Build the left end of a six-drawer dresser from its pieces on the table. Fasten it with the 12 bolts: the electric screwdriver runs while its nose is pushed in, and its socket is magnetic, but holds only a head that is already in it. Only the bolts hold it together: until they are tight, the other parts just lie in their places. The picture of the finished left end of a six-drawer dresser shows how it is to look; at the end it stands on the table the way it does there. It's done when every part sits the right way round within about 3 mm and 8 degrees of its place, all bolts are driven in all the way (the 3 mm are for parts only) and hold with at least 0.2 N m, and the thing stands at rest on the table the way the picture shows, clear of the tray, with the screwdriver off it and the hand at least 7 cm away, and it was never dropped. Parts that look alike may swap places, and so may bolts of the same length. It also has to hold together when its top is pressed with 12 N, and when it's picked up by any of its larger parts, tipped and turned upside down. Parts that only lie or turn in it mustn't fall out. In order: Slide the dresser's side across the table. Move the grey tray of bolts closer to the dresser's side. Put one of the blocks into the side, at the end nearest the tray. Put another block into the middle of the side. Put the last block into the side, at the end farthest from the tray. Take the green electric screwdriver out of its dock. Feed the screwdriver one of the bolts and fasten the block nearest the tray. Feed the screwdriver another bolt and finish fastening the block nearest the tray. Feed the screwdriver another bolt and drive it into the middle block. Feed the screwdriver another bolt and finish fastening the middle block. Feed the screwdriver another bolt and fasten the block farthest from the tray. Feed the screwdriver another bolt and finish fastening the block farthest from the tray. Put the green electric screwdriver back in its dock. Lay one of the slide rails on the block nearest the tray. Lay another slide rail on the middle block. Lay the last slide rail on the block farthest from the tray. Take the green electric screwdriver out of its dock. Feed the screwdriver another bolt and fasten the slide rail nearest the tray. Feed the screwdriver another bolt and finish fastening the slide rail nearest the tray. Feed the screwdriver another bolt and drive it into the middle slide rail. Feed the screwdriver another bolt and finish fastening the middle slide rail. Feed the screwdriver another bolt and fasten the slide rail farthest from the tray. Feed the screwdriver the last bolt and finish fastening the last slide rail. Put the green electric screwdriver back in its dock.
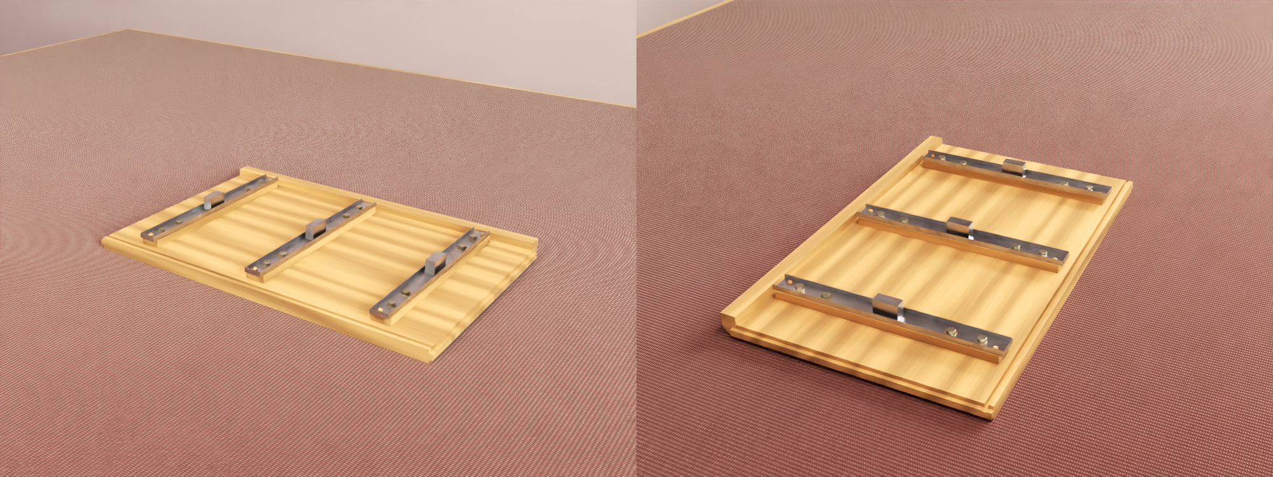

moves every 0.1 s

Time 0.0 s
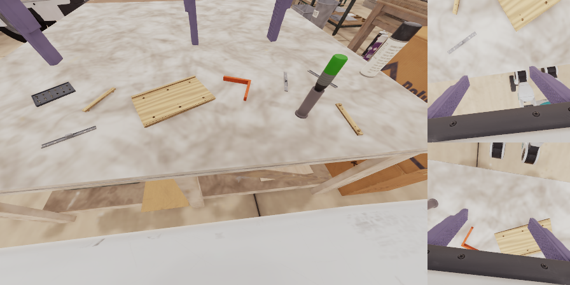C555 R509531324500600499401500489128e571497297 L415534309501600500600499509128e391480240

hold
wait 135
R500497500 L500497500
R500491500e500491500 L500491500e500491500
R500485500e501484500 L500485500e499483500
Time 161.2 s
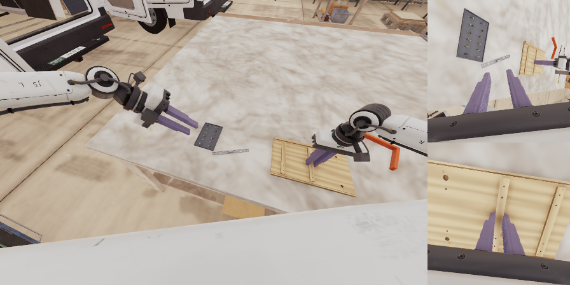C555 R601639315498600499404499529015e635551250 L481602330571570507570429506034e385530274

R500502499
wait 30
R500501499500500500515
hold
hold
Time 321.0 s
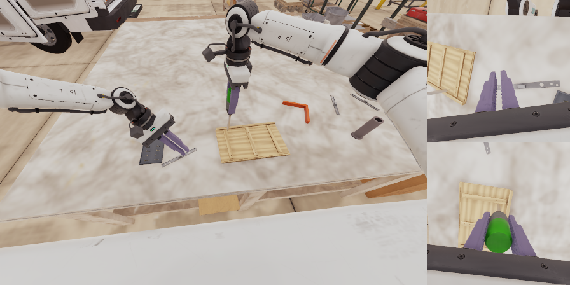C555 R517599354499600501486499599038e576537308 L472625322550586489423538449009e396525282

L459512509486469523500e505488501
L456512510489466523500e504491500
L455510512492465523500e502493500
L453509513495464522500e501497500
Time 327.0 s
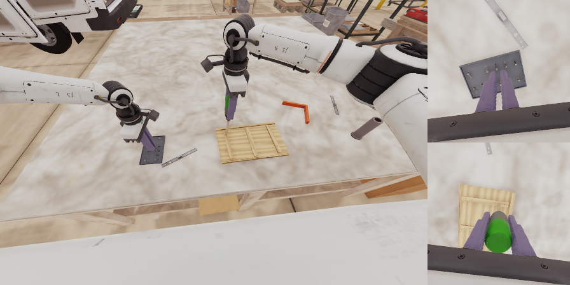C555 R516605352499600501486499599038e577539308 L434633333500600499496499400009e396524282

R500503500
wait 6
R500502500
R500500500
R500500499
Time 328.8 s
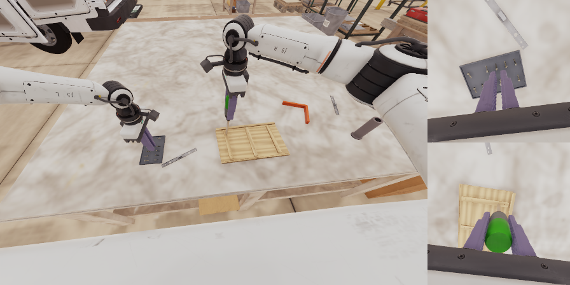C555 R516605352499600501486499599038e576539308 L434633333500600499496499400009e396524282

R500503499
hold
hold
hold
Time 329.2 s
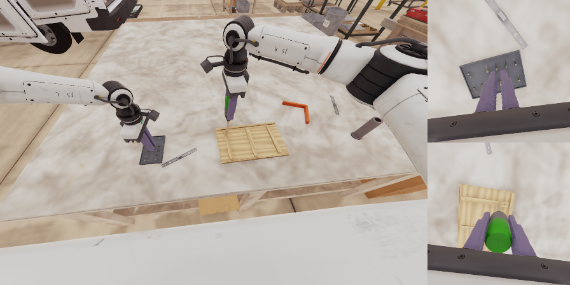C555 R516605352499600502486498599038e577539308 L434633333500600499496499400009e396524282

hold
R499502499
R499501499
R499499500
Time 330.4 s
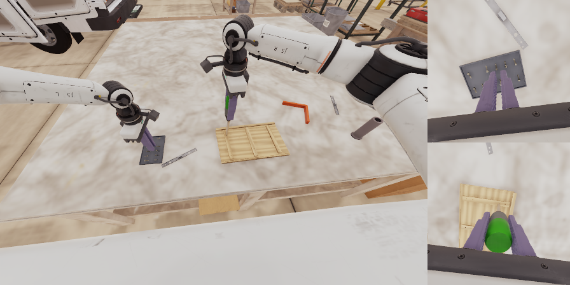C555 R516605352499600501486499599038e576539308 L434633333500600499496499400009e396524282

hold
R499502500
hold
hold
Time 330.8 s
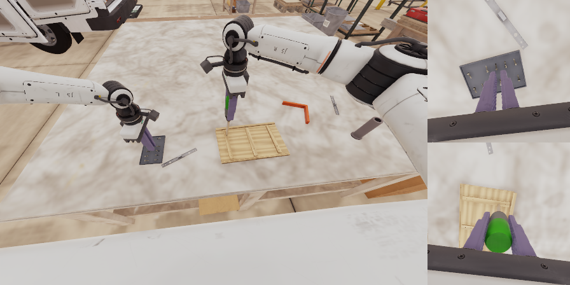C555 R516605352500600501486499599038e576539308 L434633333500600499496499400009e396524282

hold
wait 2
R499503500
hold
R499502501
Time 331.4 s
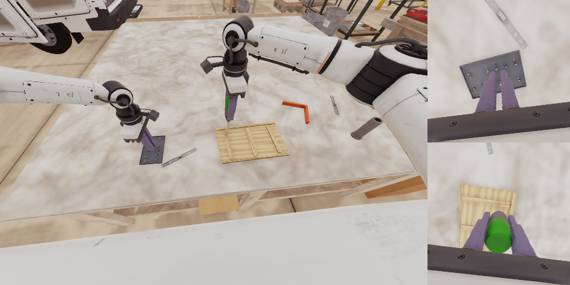C555 R516606351499600501486499599038e577539308 L434633333500600499496499400009e396524282

hold
R499502500
hold
hold
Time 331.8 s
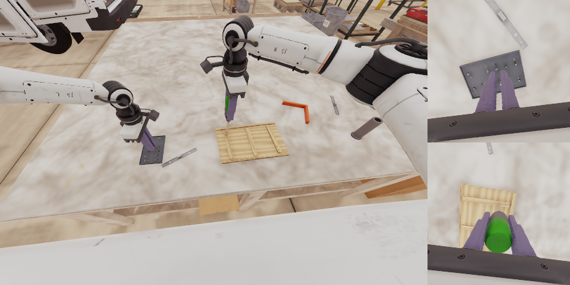C555 R516605351499600501486499599038e576539308 L434633333500600499496499400009e396524282

hold
hold
R500501501
R501502501
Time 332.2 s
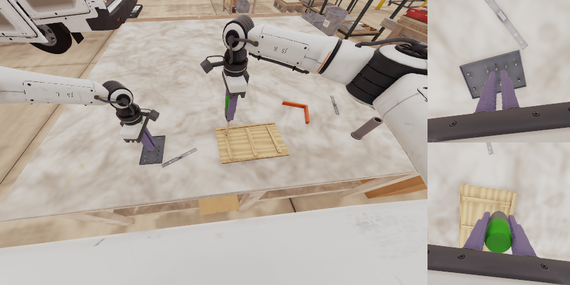C555 R516605351499600501486499599038e577539308 L434633333500600499496499400009e396524282

hold
R500502499
hold
R499502500
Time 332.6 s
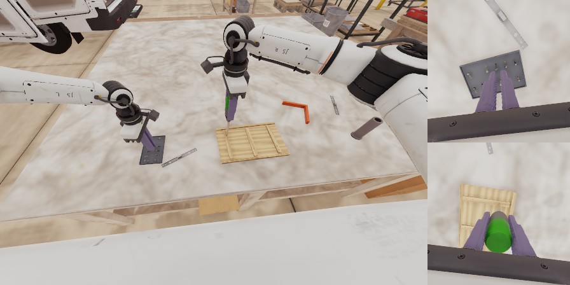C555 R516605351499600501486499599038e577539308 L434633333500600499496499400009e396524282

R498502500
hold
R497502500
R497502501
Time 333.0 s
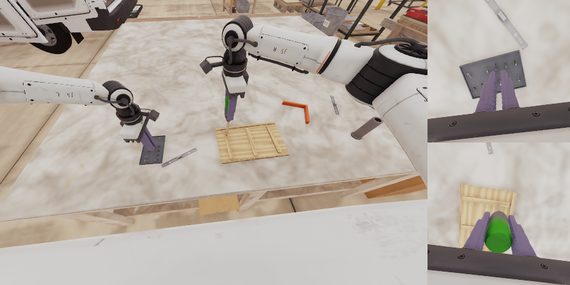C555 R516605351500600501486499599038e576539308 L434633333500600499496499400009e396524282

R498502502
hold
R500502502
R501502503
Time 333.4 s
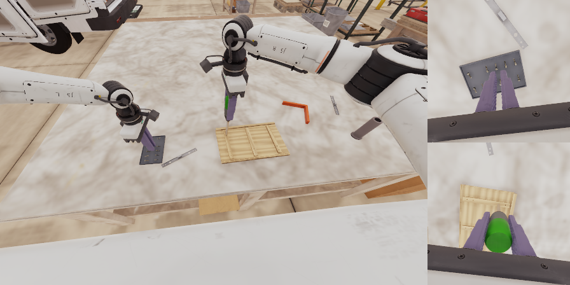C555 R516605352499600500486500599038e576539308 L434633333500600499496499400009e396524282

R502502503
R503502503
R504502502
R503502500
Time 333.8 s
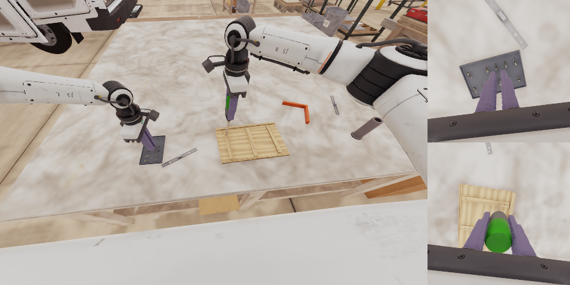C555 R517606352498600500486499599038e577540307 L434634333500600499496499400009e396524282

R502500500
R501499501
R500500501500500501500
R499502501500500502500
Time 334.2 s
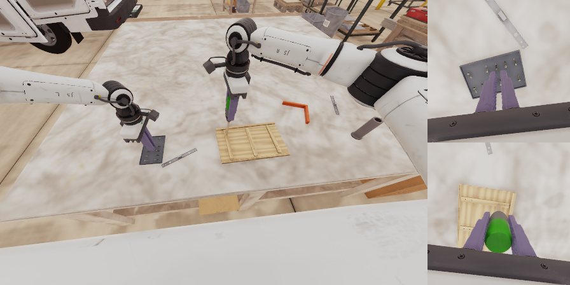C555 R517607352497600501486499599038e578540307 L434633333500600499496499400009e396524282

R499502501500500502500
R498503500500500502500
R499504500501500502500
R499504500500500502500
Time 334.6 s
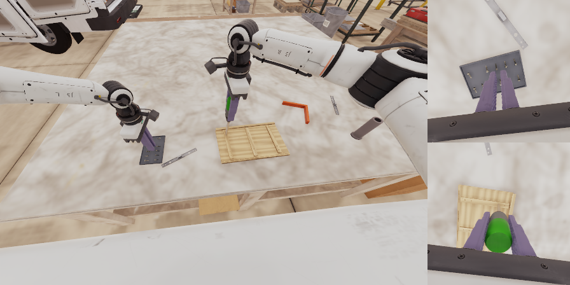C555 R517607352495600501486499599038e579541307 L434633333500600499496499400009e396524282

R498504500
hold
R498503499
R499503499499500501500
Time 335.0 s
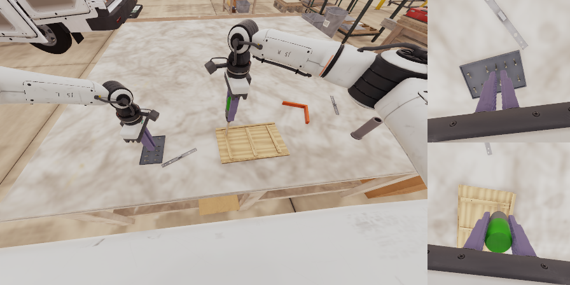C555 R517607352495600500486499599038e579541307 L434633333500600499496499400009e396524282

R499503499
R500499500500500500500
hold
hold
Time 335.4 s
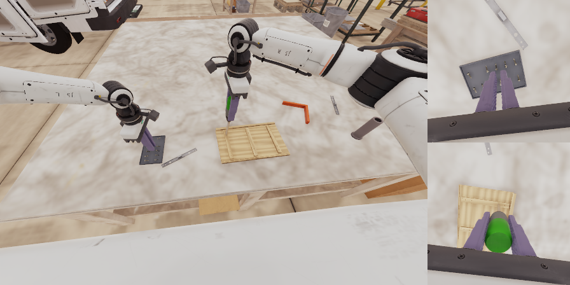C555 R517607352495600500486500599038e578541307 L434634333500600499496499400009e396524282

hold
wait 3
R500502499
R500503499
R500504499
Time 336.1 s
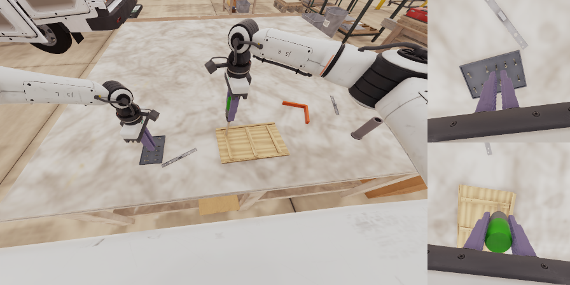C555 R517607352495600500486499599038e579541307 L434633333500600499496499400009e396524282

R500504499
R500504499
R500504499
R501504499
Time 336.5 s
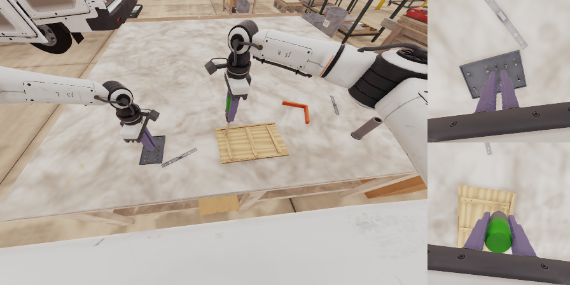C555 R517608352496600500486499599038e579541307 L434633333500600499496499400009e396524282

hold
R501504500
R500505500
hold
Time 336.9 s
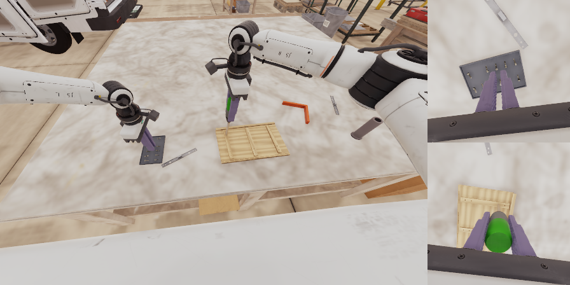C555 R517608352495600500486499599038e579541307 L434633333500600499496499400009e396524282

hold
hold
hold
hold
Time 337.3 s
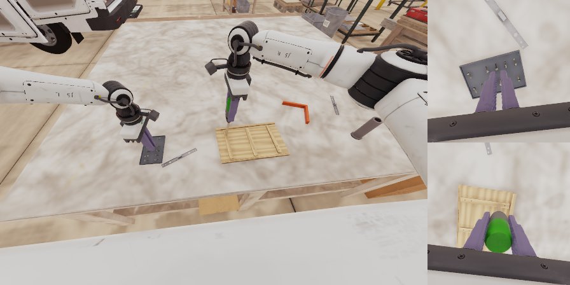C555 R517608352495600500486499599038e579541307 L434633333500600499496499400009e396524282

hold
hold
hold
R500504499
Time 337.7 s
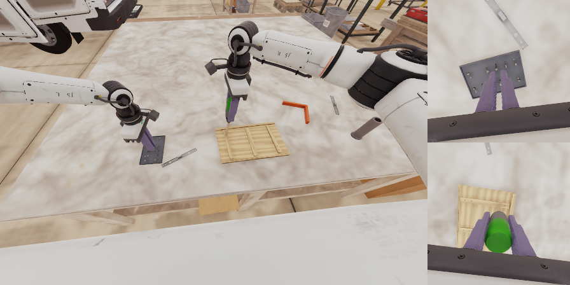C555 R517608352495600500486499599038e579541307 L434633333500600499496499400009e396524282

hold
hold
hold
hold
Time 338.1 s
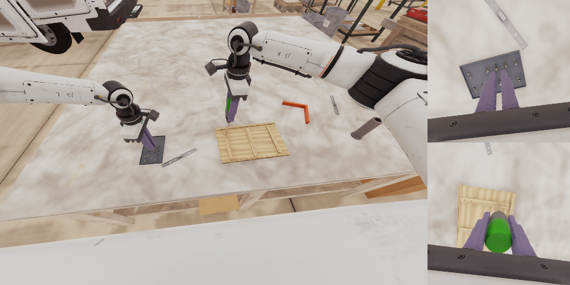C555 R517608352495600500486499599038e579541307 L434633333500600499496499400009e396524282

R500504500
hold
hold
R500504499
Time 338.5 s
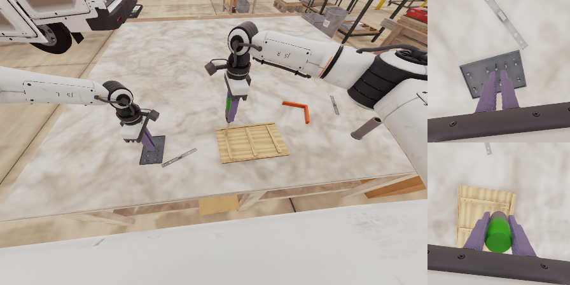C555 R517608352495600500486499599038e579541307 L434633333500600499496499400009e396524282

hold
hold
hold
hold
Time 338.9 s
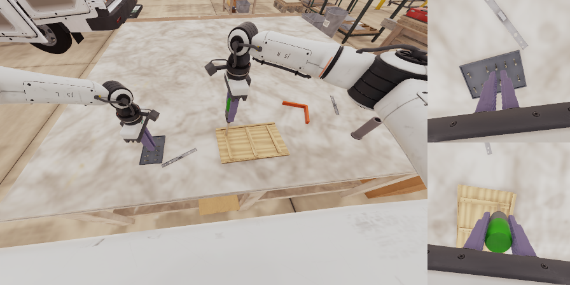C555 R517609352495600500486499599038e579542307 L434633333500600499496499400009e396524282

hold
hold
hold
hold
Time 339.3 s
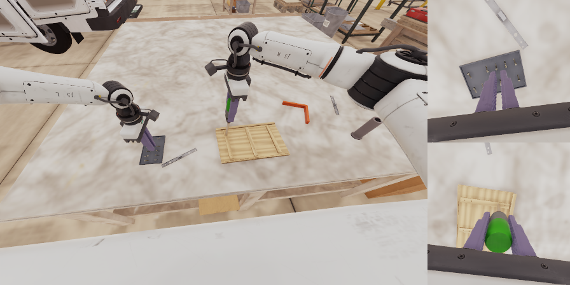C555 R517609352495600500486499599038e579542307 L434633333500600499496499400009e396524282

hold
R500504499
hold
hold
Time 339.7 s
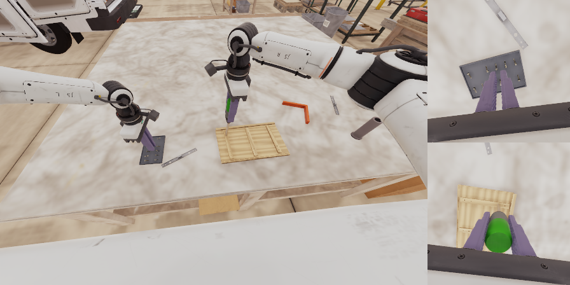C555 R517609352496600501486499599038e579542307 L434633333500600499496499400009e396524282

hold
R501504500
hold
hold
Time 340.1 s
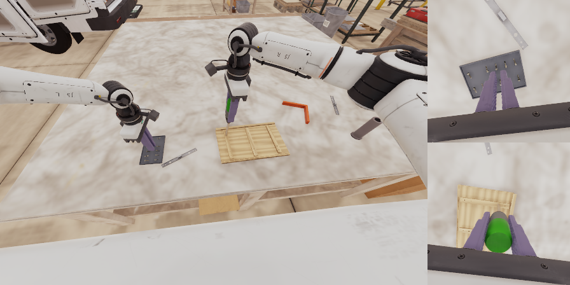C555 R517609352495600500486499599038e579542307 L434633333500600499496499400009e396524282

hold
R500504499
hold
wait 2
L499501500
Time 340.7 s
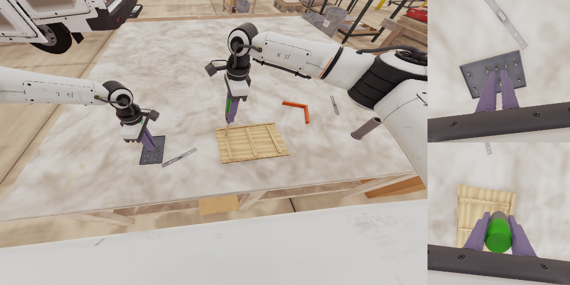C555 R517609352495600500486499599038e579542307 L434633333500600499496499400009e396524282

L497504500
L494508500500501500500e495510498
L491512500e491517496
L490514500500501500500e491518496
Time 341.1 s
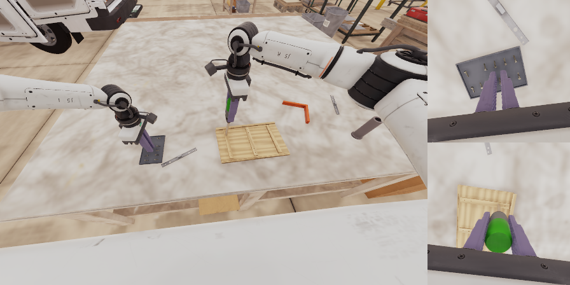C555 R517609352495600500486499599038e579542307 L431637333500600499495499400009e394528281

L492513501
L496511501e497512499
R500505500e500506500 L499509500
L499506500
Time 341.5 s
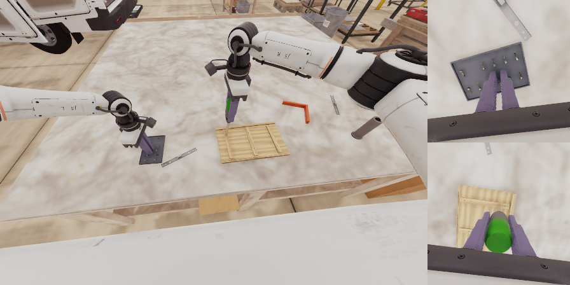C555 R517608352495600500486499599038e579541307 L429641333500600499495499400009e392533280

L500503501
Le499504500
hold
L499501500
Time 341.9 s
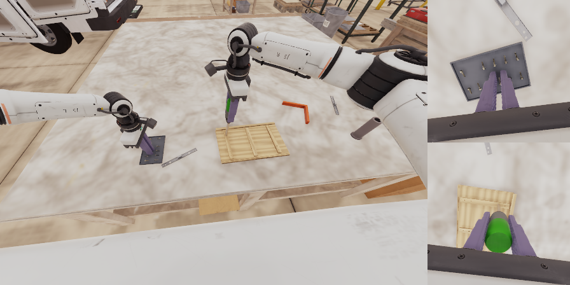C555 R517609352495600500486499599038e579542307 L429642333500600499495499400009e391536280

hold
L500500500500500500490
hold
hold
hold
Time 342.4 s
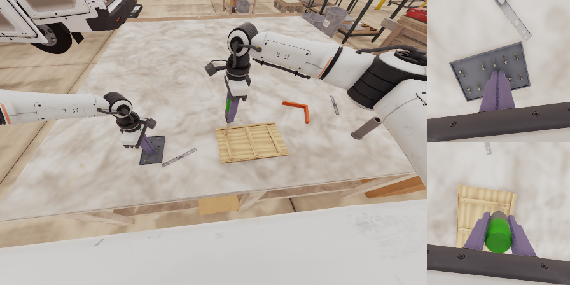C555 R517609352495600500486499599038e579542307 L429642333500600499495499400002e391536280

hold
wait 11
R500501499
R500495500
R500493500
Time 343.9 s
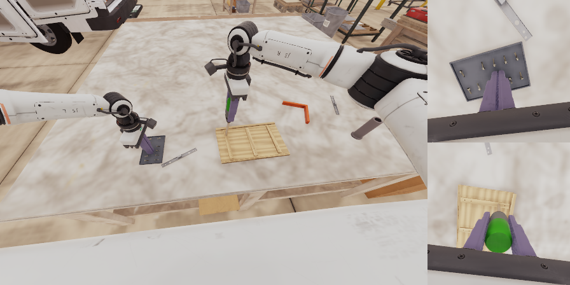C555 R517608352495600500486499599038e579541307 L429642333500600499495499400002e391536279

hold
hold
hold
hold
hold
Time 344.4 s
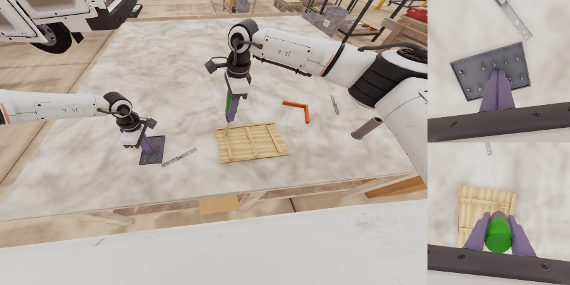C555 R517607352495600500486500599038e579541307 L429642333500600499495499400002e391536279

hold
hold
hold
hold
hold
R500498500
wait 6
R501498496504500500500
R502498489511500501500
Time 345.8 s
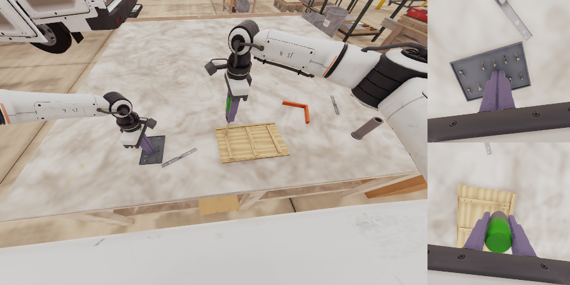C555 R517607351495600505486494599038e580541307 L429642333500600499495499400002e391536279

R503498483515500502500
R503500480516500503500
R502503480515500502500 L500499500
R502504481515499502500 L500496500
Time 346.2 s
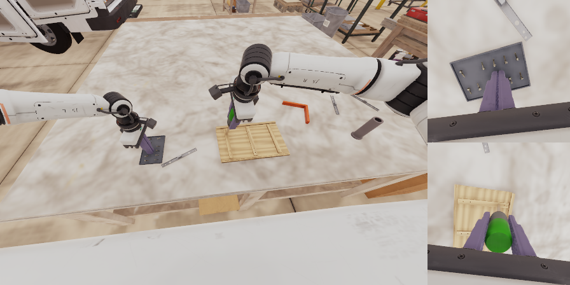C555 R518608343491595531487468594038e594541302 L429642333500600499495499400002e391536279

R502501484511499502500 L503492500500502500500
R501494489504500501500 L508489499500505498500
R499487495 L515488497500510495500
R495477498497500499500 L525487496499517492500
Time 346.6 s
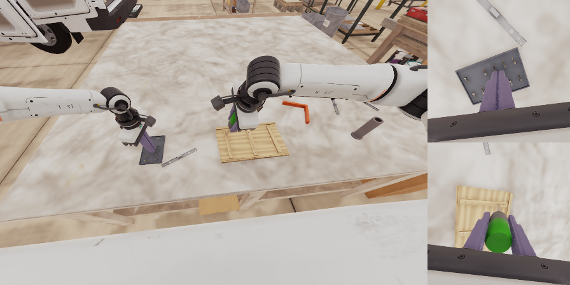C555 R518605339490592537488462592038e598541300 L434637332505600499483500402002e390534278

R489469500494500498500 L536488494500524488500
R482465503490500497500 L546490492502530484500
R476464506488500497500 L550492491504534481500
R473463506487500497500 L552491491507536479500
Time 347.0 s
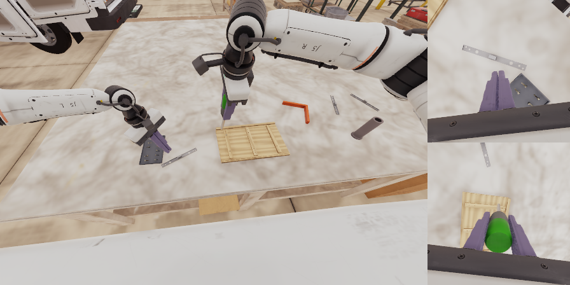C555 R510589341494598521486478597037e586533305 L455633328528596494440513421002e390538278

R472464506487500497500 L553490491510536478500
R472465506487500497500 L551490491513534477500
R477469506489500497500 L547490493516532477500
R484477504494500498500 L543488496519530477500
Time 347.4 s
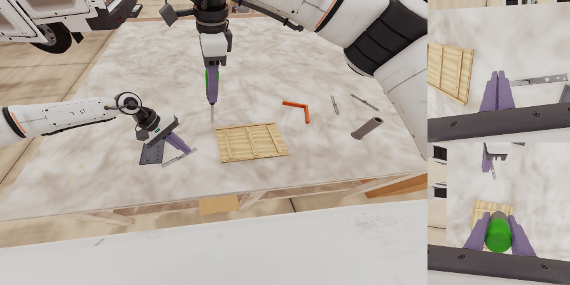C555 R499575343499600502485498599038e565525308 L478627324556583492420550466002e390548277

R492487502497500500500 L540485499522528477500
R498494502 L536485500524525477500
L532485502526521478500
L527484505529518479500
